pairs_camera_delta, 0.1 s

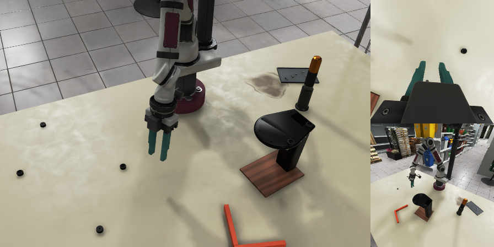R -77 82 1024, -13 82 56, -82 -40 40, 30. Camera 871, 2 -72 -69

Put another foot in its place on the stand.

position x=-23 y=+6 z=+13 rotation rx=-3.8 ry=+7.6 rz=+12.2
